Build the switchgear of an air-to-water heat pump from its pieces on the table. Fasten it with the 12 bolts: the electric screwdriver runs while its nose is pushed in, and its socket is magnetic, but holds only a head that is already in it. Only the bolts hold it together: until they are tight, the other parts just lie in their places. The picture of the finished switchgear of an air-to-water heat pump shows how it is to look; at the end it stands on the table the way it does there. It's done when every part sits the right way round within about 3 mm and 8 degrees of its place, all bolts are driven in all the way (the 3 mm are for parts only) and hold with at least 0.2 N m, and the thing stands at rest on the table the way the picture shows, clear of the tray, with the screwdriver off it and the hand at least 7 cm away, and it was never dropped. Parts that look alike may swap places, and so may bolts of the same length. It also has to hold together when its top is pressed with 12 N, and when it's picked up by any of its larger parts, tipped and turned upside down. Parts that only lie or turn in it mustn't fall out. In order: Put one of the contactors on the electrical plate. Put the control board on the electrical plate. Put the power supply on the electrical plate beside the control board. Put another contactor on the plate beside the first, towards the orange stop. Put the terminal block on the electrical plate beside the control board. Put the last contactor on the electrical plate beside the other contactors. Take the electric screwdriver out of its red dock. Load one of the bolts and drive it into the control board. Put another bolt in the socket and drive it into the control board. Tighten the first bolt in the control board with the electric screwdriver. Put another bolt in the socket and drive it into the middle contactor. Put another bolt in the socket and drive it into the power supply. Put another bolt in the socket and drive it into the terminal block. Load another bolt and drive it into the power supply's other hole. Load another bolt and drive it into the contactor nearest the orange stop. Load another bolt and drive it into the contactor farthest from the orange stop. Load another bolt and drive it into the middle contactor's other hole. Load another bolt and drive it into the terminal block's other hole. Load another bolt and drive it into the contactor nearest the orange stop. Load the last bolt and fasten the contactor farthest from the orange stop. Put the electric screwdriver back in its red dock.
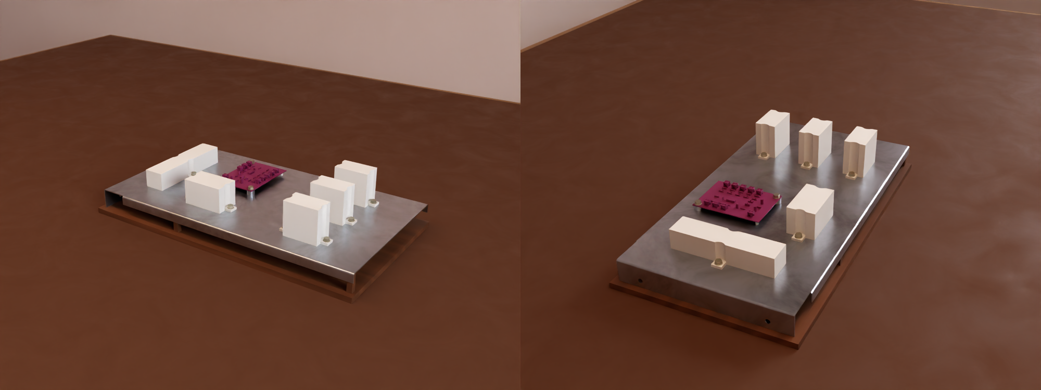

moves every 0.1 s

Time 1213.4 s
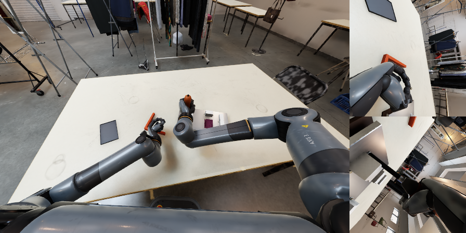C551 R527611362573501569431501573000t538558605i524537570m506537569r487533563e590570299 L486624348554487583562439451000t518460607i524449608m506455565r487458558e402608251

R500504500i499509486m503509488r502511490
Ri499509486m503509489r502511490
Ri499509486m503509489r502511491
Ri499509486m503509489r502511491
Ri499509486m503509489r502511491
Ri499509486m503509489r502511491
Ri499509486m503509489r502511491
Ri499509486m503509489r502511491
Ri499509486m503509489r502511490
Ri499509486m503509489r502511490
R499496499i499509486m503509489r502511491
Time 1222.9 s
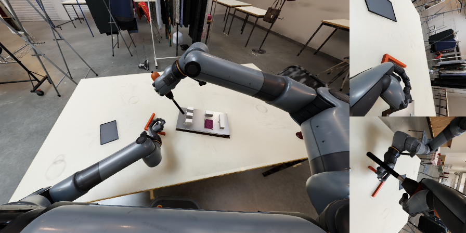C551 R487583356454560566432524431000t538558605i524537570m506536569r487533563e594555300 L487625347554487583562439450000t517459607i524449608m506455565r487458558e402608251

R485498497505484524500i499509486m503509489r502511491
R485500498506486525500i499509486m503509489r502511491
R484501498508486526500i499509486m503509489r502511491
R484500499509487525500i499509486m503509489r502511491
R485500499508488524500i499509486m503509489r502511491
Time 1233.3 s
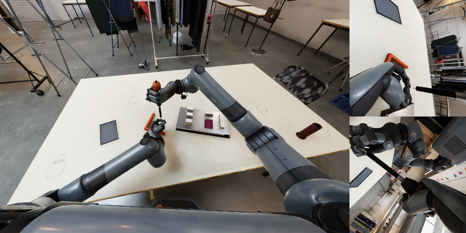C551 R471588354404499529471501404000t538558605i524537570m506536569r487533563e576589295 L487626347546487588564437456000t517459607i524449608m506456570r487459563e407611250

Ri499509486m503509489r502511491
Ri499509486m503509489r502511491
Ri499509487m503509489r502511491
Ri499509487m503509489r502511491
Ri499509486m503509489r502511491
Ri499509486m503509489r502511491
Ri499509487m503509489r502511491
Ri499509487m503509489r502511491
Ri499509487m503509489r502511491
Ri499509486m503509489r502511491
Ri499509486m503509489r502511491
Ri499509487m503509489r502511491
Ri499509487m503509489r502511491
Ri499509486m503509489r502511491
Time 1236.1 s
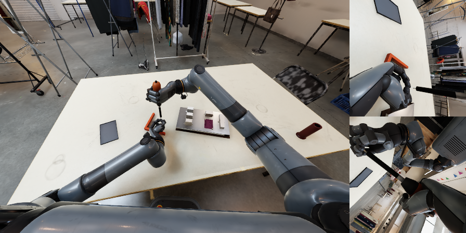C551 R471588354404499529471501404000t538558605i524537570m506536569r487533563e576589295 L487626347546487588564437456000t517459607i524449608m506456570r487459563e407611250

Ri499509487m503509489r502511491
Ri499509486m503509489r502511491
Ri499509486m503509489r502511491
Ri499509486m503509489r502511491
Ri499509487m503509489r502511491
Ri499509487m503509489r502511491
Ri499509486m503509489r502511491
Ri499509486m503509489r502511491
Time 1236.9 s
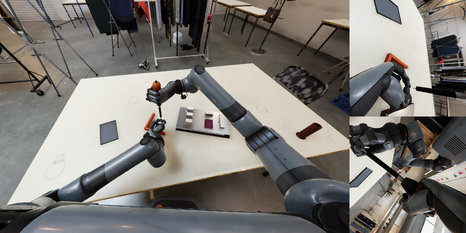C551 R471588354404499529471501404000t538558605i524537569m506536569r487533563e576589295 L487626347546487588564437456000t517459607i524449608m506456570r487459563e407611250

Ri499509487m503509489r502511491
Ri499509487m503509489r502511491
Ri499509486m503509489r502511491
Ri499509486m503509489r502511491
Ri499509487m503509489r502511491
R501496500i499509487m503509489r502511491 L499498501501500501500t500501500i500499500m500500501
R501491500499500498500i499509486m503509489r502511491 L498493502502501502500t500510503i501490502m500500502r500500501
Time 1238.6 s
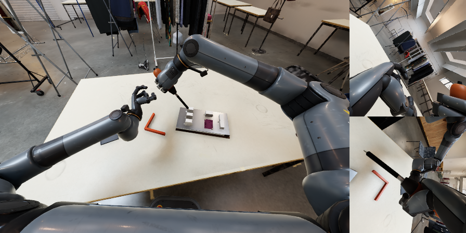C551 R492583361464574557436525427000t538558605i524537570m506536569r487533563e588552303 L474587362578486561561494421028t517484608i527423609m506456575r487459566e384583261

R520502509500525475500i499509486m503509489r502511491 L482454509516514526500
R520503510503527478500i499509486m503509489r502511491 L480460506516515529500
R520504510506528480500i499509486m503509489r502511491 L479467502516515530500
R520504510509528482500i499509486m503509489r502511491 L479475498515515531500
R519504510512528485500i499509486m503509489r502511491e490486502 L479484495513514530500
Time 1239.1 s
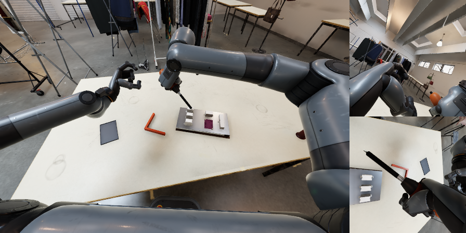C551 R504584366525569568424557469000t538558605i524537570m506536569r487533563e583540306 L462572362590521537526544414028t517484608i527423609m506456575r487459566e375555255

R517504508513525489500i499509486m503509489r502511491 L481493493511513528500
R517504507513522491500i499509486m503509489r502511491 L481499493509512526500e502550477
R519503509516523493500i499509486m503509489r502511491 L475505493509511528500e510572481
R522504511520524495500i499509487m503509489r502511491 L466512491509512531500
R523505512524523498500i499509487m503509489r502511491 L466516488508514533500e506523496
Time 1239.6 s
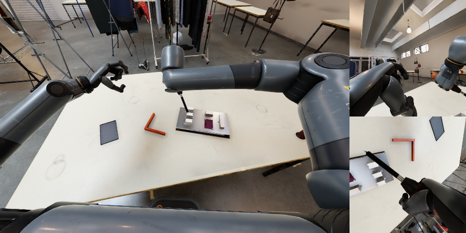C551 R514586371563542565430568523000t538558605i524537570m506536569r487533563e580537307 L445576358574562525477558422028t517484608i527423609m506456575r487459566e378575245

R523506512527521500500i499509486m503509489r502511491 L466518486507515533500
R522506511529518503500i499509486m503509489r502511491 L467520485505514532500
R522506512530515505500i499509486m503509489r502511491 L468521484504513530500e494483497
R522507512531514505500i499509486m503509489r502511491 L471520486503511526500
R523507513531513505500i499509486m503509489r502511491 L475518489501509521500
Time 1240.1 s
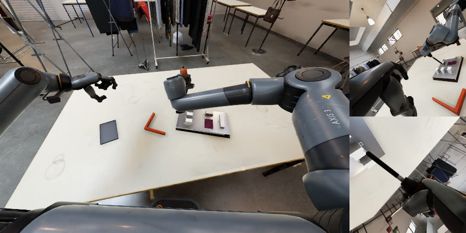C551 R525590379581513557442534574000t538558605i524537569m506536569r487533563e581545307 L424587351537591518434539436028t517484608i527423609m506456575r487459566e376571243

R521509513530512505500i499509486m503509489r502511491e495520501 L482514493500506516500
R519513511528511505500i499509487m503509489r502511491 L489509496500504510500e498491499
R512519507519507504500i499509487m503509489r502511491e491522501 L495504498500502505500
R506523502509503502500i498509486m503509489r502511491 L498500499500501502500
R503525498i498509486m503509489r502511491
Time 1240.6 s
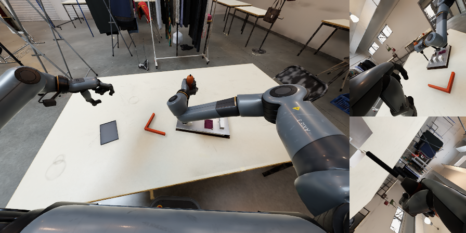C551 R532601384588499547453501588000t538558605i524537569m506536569r487533563e576557308 L419591350525595517426530440028t517484608i527423609m506456575r487459566e375567242

R500517499i498509486m503509489r502511491 L501499499
R499513499i498509487m503509489r502511491
R499514500i498509486m503509489r502511491
R500510501i498509486m503509489r502511491
Ri498509486m503509489r502511491
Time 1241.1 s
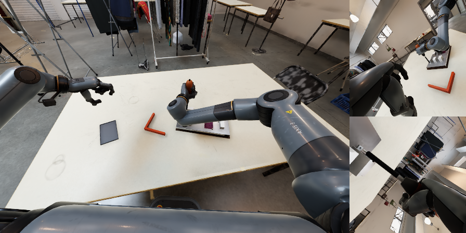C551 R532606384588499547453502588000t538558605i524537569m506536569r487533563e575561307 L419591349525595517426530440028t517484608i527423609m506456575r487459566e375567242

Ri498509486m503509489r502511491
Ri498509487m503509489r502511491
Ri498509487m503509489r502511491
R500500500i498509486m503509489r502511491
R500500500500500501500i498509486m503509489r502511491
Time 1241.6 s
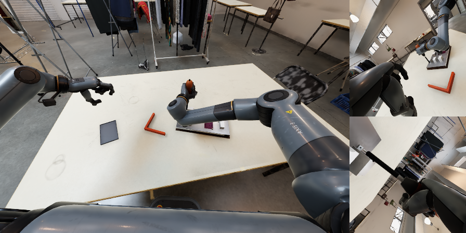C551 R532606384588499547453502588000t538558605i524537569m506536569r487533563e575561307 L419591350525595517426530440028t517484608i527423609m506456575r487459566e375567242

Ri498509486m503509489r502511491
Ri498509486m503509489r502511492
Ri498509486m503509489r502511492
Ri498509486m503509489r502511491
Ri498509487m503509489r502511491
Ri498509487m503509489r502511491
Ri498509486m503509489r502511491
Ri498509486m503509489r502511491
Ri498509486m503509489r502511491
Ri498509487m503509489r502511491
Ri498509487m503509489r502511491
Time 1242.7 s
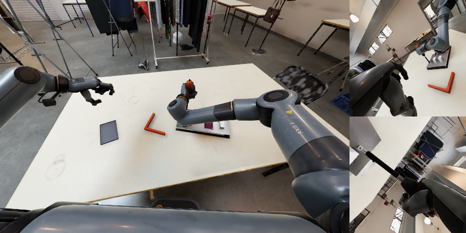C551 R532606384588499547453502588000t538558605i524537570m506536569r487533563e575561307 L419591350525595517426530440028t517484608i527423609m506456575r487459566e375567242

Ri498509487m503509489r502511491
Ri498509486m503509489r502511491
Ri498509486m503509489r502511491
Ri498509486m503509489r502511491
R500499499i498509487m503509489r502511491
R501499498i498509487m503509489r502511491
R501500496i498509487m503509489r502511491
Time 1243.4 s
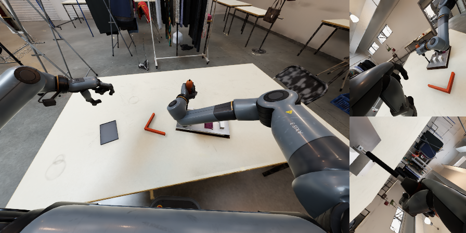C551 R532606383588499547453502588000t538558605i524537570m506536569r487533563e575561307 L419591350525595517426530440028t517484608i527423609m506456575r487459566e375567242

R502501496499500502500i498509486m503509489r502511491
R502501497i498509486m503509489r502511491
R501501499i498509486m503509489r502511491
R500502500500500500500i498509487m503509489r502511491
R500501501i498509487m503509489r502511491
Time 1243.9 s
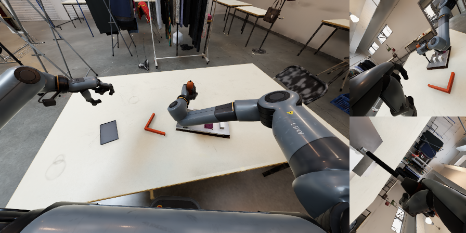C551 R533607383588500547453501588000t538558605i524537569m506536569r487533563e576562307 L419591350525595517426530440028t517484608i527423609m506456575r487459566e375567242

R500500501i498509487m503509489r502511491
R501500501i498509486m503509489r502511491
R501500501i498509486m503509489r502511491
R501499502i498509487m503509489r502511491
Ri498509487m503509489r502511492e498496501
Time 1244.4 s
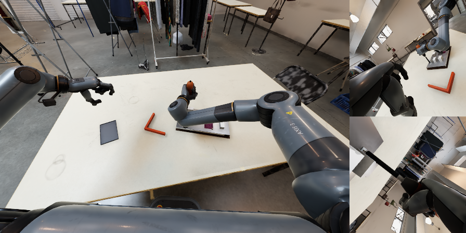C551 R533608383588501547453501588000t538558605i524537569m506536569r487533563e576562307 L419591350525595517426530440028t517484608i527423609m506456575r487459566e375567243

R501499502i498509487m503509489r502511491
Ri498509487m503509489r502511491
Ri498509487m503509489r502511491
R501500498i498509487m503509489r502511491
R500501497i498509487m503509489r502511491
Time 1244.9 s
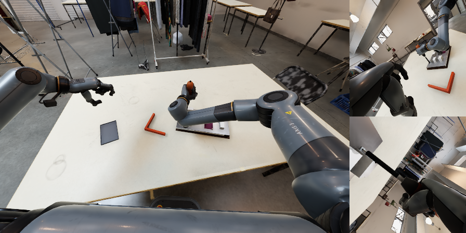C551 R533608384588501547453501588000t538558605i524537569m506536569r487533563e575562307 L419592350525595517426530440028t517484608i527423609m506456575r487459566e375568242

R500501497i498509487m503509489r502511491
Ri498509487m503509489r502511491
R500501499i498509487m503509489r502511491
Ri498509487m503509489r502511491
Ri498509487m503509489r502511491
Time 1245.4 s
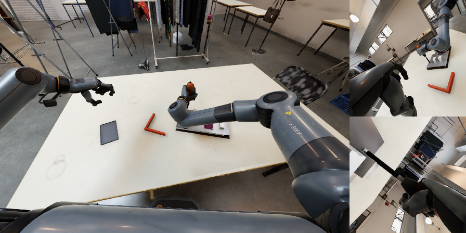C551 R533609383588501547453501588000t538558605i524537570m506536569r487533563e575562307 L419592350525595517426530440028t517484608i527423609m506456575r487459566e375568242

Ri498509487m503509489r502511491
Ri498509487m503509489r502511491
R501501500i498509487m503509489r502511491
R501503500i498509487m503509489r502511491
R501504500i498509487m503509489r502511491
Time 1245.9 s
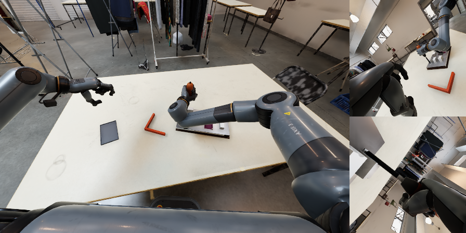C551 R533610383588501547453501588000t538558605i524537569m506536569r487533563e575563307 L419591350525595517426530440028t517484608i527423609m506456575r487459566e375568242

R501504500i498509487m503509489r502511491
R501505500i498509487m503509489r502511491
R501506500i498509487m503509489r502511491
Ri498509487m503509489r502511491
Ri498509487m503509489r502511491
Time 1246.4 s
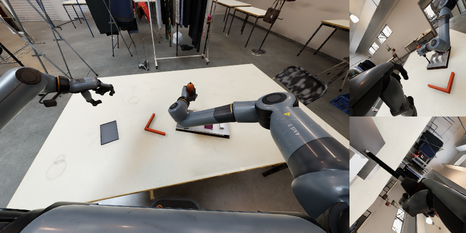C551 R533611383588501547453501588000t538558605i524537570m506536569r487533563e575563307 L419591350525595517426530440028t517484608i527423609m506456575r487459566e375568243

Ri498509486m503509489r502511491
R501504500i498509486m503509489r502511491
Ri498509487m503509489r502511491
Ri498509487m503509489r502511491
Ri498509487m503509489r502511491
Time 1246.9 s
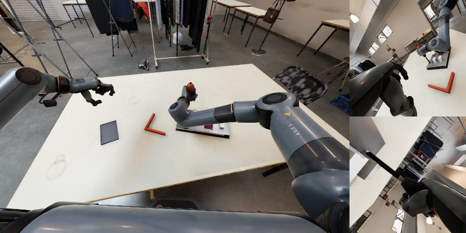C551 R533611383588502547452501588000t538558605i524537570m506536569r487533563e575563307 L419591350525595517426530440028t517484608i527423609m506456575r487459566e375568243

R500505500i498509487m503509489r502511491
R501505501i498509487m503509489r502511491
Ri498509486m503509489r502511491
Ri498509486m503509489r502511491
Ri498509487m503509489r502511491
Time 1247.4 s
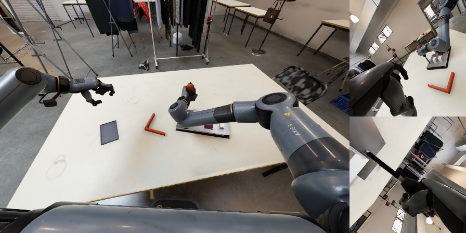C551 R533611384588502547453501588000t538558605i524537569m506536569r487533563e575563307 L419591350525595517426530440028t517484608i527423609m506456575r487459566e375568243

Ri498509487m503509489r502511491
R500504499i498509487m503509489r502511491
Ri498509487m503509489r502511491
Ri498509486m503509489r502511491
R501505500i498509486m503509489r502511491
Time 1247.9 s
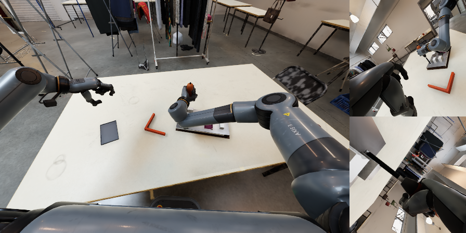C551 R533611384588501547453501588000t538558605i524537569m506536569r487533563e575563307 L419591350525595517426530440028t517484608i527423609m506456575r487459566e375568243

Ri498509487m503509489r502511491
R501504500i498509487m503509489r502511491
R501504501i498509487m503509489r502511491
Ri498509486m503509489r502511491
Ri498509486m503509489r502511491
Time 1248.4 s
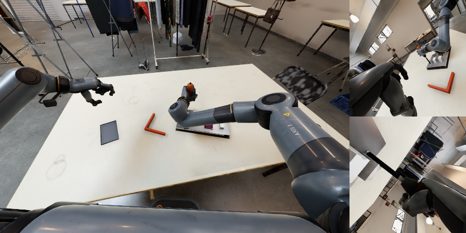C551 R533611384588502548452501588000t538558605i524537569m506536569r487533563e575564307 L419591350525595517426530440028t517484608i527423609m506456575r487459566e375568243

Ri498509487m503509489r502511491
Ri498509487m503509489r502511491
Ri498509487m503509489r502511491
Ri498509487m503509489r502511491
Ri498509486m503509489r502511491
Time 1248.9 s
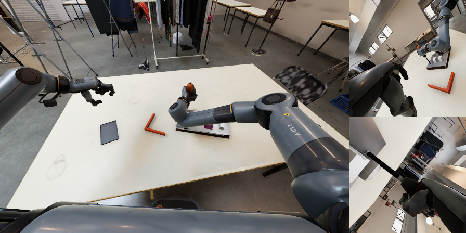C551 R533611384588502548452501588000t538558605i524537570m506536569r487533563e575563307 L419591350525595517426530440028t517484608i527423609m506456575r487459566e375568243

R500504500i498509486m503509489r502511491
Ri498509487m503509489r502511491
Ri498509487m503509489r502511491
Ri498509487m503509489r502511491
R501504500i498509486m503509489r502511491
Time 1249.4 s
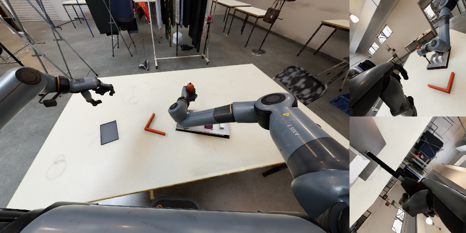C551 R533611384588501548452501588000t538558605i524537570m506536569r487533563e575564307 L419591350525595517426530440028t517484608i527423609m506456575r487459566e375568243

Ri498509486m503509489r502511491
Ri498509487m503509489r502511491
Ri498509487m503509489r502511491
Ri498509486m503509488r502511491
Ri498509486m503509489r502511491
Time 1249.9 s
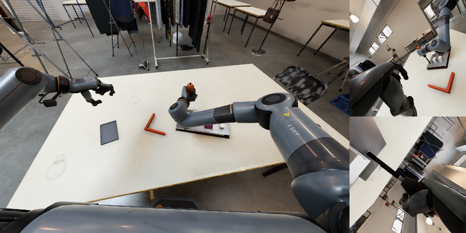C551 R533611384588502548452501588000t538559605i524537570m506537569r487533563e575564307 L419591350525595517426530440028t517484608i527423609m506456575r487459566e375568243

Ri498509486m503509489r502511491
Ri498509486m503509489r502511491
Ri498509486m503509489r502511491
Ri498509486m503509488r502511491
R500502500i498509486m503509488r502511491
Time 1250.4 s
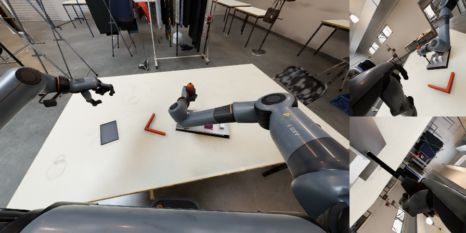C551 R533611384588502548452501588000t538559605i524537570m506537569r487533563e575564307 L419591350525595517426530440028t517484608i527423609m506456575r487459566e375568243

R499493500i498509486m503509488r502511491
R498485500i498509486m503509489r502511491
R498485500i498509486m503509489r502511491
Ri498509486m503509489r502511491
Ri498509486m503509489r502511491
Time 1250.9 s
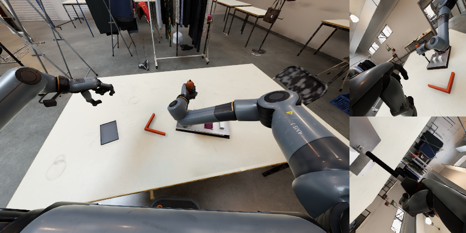C551 R532607383588500548452501588000t538559605i524537570m506536569r487533563e576562307 L419591350525595517426530440028t517484608i527423609m506456575r487459566e375568243

Ri498509486m503509489r502511491
Ri498509486m503509489r502511491
Ri498509486m503509489r502511491
Ri498509486m503509489r502511491
Ri498509486m503509489r502511490
Ri498509486m503509489r502511490
Ri498509486m503509489r502511491
Ri498509486m503509489r502511491
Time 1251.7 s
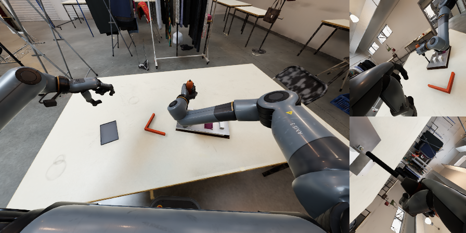C551 R532607383588500547453501588000t538559605i524537570m506536569r487533563e575562307 L419591350525595517426530440028t517484608i527423609m506456575r487459566e375568242

Ri498509486m503509489r502511491
Ri498509486m503509489r502511491
Ri498509486m503509489r502511491
Ri498509486m503509489r502511491
Ri498509486m503509489r502511491
Ri498509486m503509489r502511491
Ri498509486m503509489r502511491
Ri498509486m503509489r502511491
Ri498509486m503509489r502511491
Ri498509486m503509489r502511491
Ri498509486m503509489r502511491
Ri498509486m503509489r502511491
Ri498509486m503509489r502511491
Ri498509486m503509489r502511491
Ri498509486m503509489r502511491
Ri498509486m503509489r502511491
Ri498509486m503509489r502511491
Ri498509486m503509489r502511491
Ri498509486m503509489r502511491
Ri498509486m503509489r502511491
Ri498509486m503509489r502511491
Ri498509486m503509489r502511491
Ri498509486m503509489r502511491
Ri498509486m503509489r502511491
Ri498509486m503509489r502511491
Ri498509486m503509489r502511491
Ri498509486m503509489r502511491
Ri498509486m503509489r502511491
Ri498509486m503509489r502511491
Ri498509486m503509489r502511491
Ri498509486m503509489r502511491
Ri498509486m503509489r502511491
Ri498509486m503509489r502511491
Ri498509486m503509489r502511491
Ri498509486m503509489r502511491
Ri498509486m503509489r502511491
Ri498509486m503509489r502511491
Ri498509486m503509489r502511491
Ri498509486m503509489r502511491
Ri498509486m503509489r502511491
Ri498509486m503509489r502511491
Ri498509486m503509489r502511492
Ri498509486m503509489r502511492
Ri498509486m503509489r502511491
Ri498509486m503509489r502511491
Ri498509486m503509489r502511491
Ri498509486m503509489r502511491
R500496499i498509486m503509489r502511491
R501490499i498509486m503509489r502511491
R503482499i498509486m503509489r502511491e505488501
R507473497500502501500i498509486m503509489r502511491
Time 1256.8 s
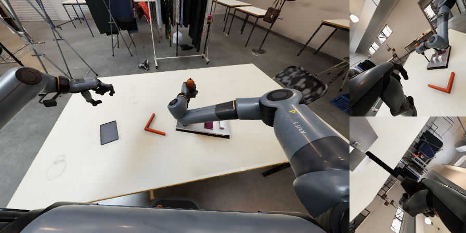C551 R533603383588500548452501588000t538559605i524537570m506536569r487533563e577559307 L419592350525595517426530440028t517484608i527423609m506456575r487459566e375568242

R518473493500504501500i498509486m503509489r502511491
R534481489500507500500i498509486m503509489r502511491
R546489485500510500500i498509486m503509489r502511491e528490490
R549492482499511500500i498509486m503509489r502511491
R549492482499511501500i498509486m503509489r502511491
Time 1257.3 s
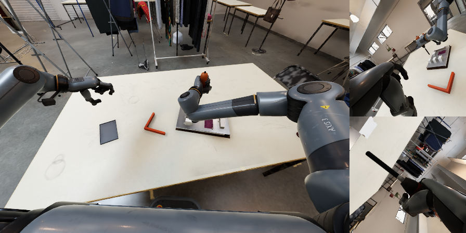C551 R551592377593500535465502593000t538559605i524537570m506536569r487533563e590551303 L419590350525595517426530440028t517484608i527423609m506456575r487459566e375567243

R548492484500511501500i498509486m503509489r502511491
R549495485500511500500i498509486m503509489r502511491e525493484
R548495486500511500500i498509486m503509489r502511491
R548494485500511500500i498509486m503509489r502511491
R548494482500511501500i498509486m503509489r502511491e523492480
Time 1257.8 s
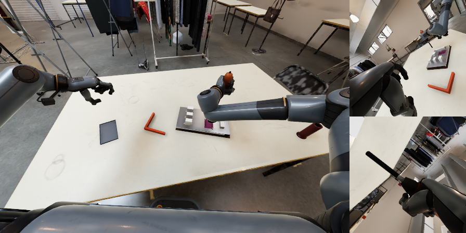C551 R577589368599500517483502599000t538559605i524537570m506536569r487533563e604548293 L419590350525595517426530440028t517484608i527423609m506456575r487459566e375567243

R548494480500511501500i498509486m503509489r502511491 Le501499499
R547494480500511500500i498509486m503509489r502511491
R548495481500511500500i498509486m503509489r502511491e519492477
R549492484500511501500i498509486m503509489r502511491
R550492484500511501500i498509486m503509489r502511491
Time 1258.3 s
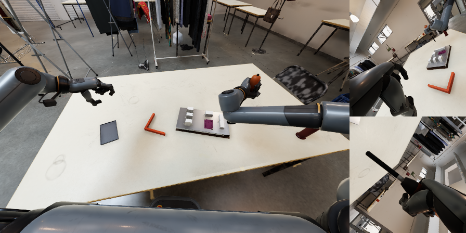C551 R603588358600500497503502600000t538559605i524537570m506536569r487533563e616545280 L419591350525595517426530440028t517484608i527423609m506456575r487459566e375568242

R549492483500510500500i498509486m503509489r502511491
R549493482500510500500i498509486m503509489r502511491
R549494483500510501500i498509486m503509489r502511491e510490478
R550494484500511501500i498509486m503509489r502511491
R550493484501511500500i498509486m503509489r502511490
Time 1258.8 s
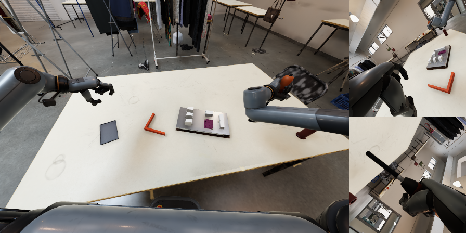C551 R630584349597500477523502597000t538559605i524537570m506536569r487533563e622540268 L419591350525595517426530440028t517484608i527423609m506456575r487459566e375568243

R551492484501510500500i498509486m503509489r502511490
R552492483500510501500i498509486m503509489r502511491
R552492483500510501500i498509486m503509489r502511491
R550493483500510500500i498509486m503509489r502511491e503493488
R550494483500510500500i498509486m503509489r502511491
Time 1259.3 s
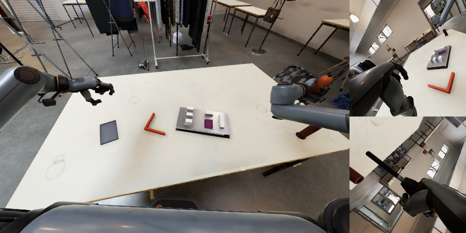C551 R658581340591500458542502591000t538559605i524537570m506536569r487533563e625537259 L419591350525595517426530440028t517484608i527423609m506456575r487459566e375568243

R551493483501510501500i498509486m503509489r502511491
R551493481501510501500i498509486m503509489r502511491
R550491481500510501500i498509486m503509489r502511491
R548494483500509501500i498509486m503509489r502511491
R545500486501508500500i498509486m503509489r502511491
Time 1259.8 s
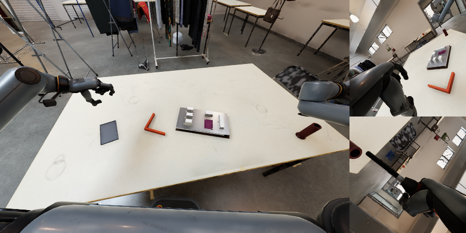C551 R685578331581500441559502581000t538559605i524537570m506536569r487533563e626537256 L419591350525595517426530440028t517484608i527423609m506456575r487459566e375568243

R533510490501506500500i498509486m503509489r502511491
R517521495500503501500i498509486m503509489r502511491
R504524499i498509486m503509489r502511491e498507509
R499519500i498509486m503509489r502511491
R498511500501500500500i498509486m503509489r502511491
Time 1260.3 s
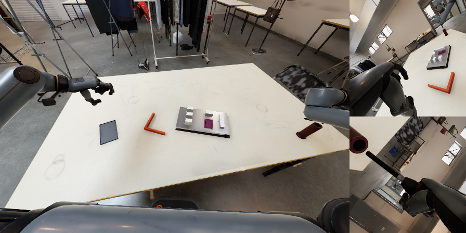C551 R695586328577500437563502577000t538559605i524537570m506536569r487533563e625540261 L419590350525595517426530440028t517484608i527423609m506456575r487459566e375568243

Ri498509486m503509489r502511491
Ri498509485m503509489r502511491
Ri498509485m503509489r502511491
Ri498509486m503509489r502511491
Ri498509486m503509489r502511491
Ri498509486m503509489r502511491
Ri498509486m503509489r502511491
Ri498509486m503509489r502511491
Ri498509486m503509489r502511491
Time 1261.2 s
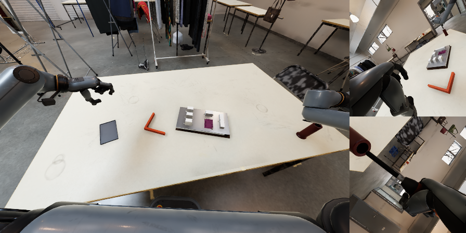C551 R695587328577500436564502577000t538558605i524537569m506536569r487533563e625541261 L419590350525595517426530440028t517484608i527423609m506456575r487459566e375568243

Ri498509486m503509489r502511491
Ri498509486m503509489r502511491
Ri498509486m503509489r502511491
Ri498509486m503509489r502511491
Ri498509486m503509489r502511491
Ri498509486m503509489r502511491
Ri498509486m503509489r502511491
Ri498509486m503509489r502511491
Ri498509486m503509489r502511491
Ri498509486m503509489r502511491
Ri498509486m503509489r502511491
Ri498509486m503509489r502511491
Ri498509486m503509489r502511491
Ri498509486m503509489r502511491
Ri498509486m503509489r502511491
Ri498509486m503509489r502511491
Ri498509486m503509489r502511491
R500500500501500500500i498509486m503509489r502511491
R501504500i498509486m503509489r502511491
R502509501i498509486m503509489r502511491
R501517500i498509486m503509489r502511492
R501523498i498509486m503509489r502511492
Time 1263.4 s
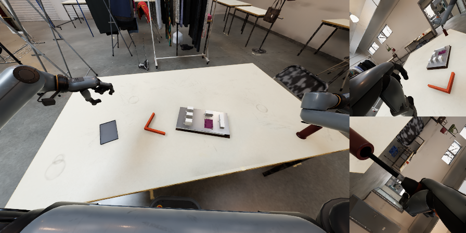C551 R695592328577500436564501577000t538558605i524537569m506536569r487533563e625543263 L419590350525595517426530440028t517484608i527423609m506456575r487459566e375568243

R500528499i498509486m503509489r502511491
R500528499i498509486m503509489r502511491
R499527499i498509486m503509489r502511491
R499522499i498509486m503509489r502511491
R499517500i498509487m503509489r502511491
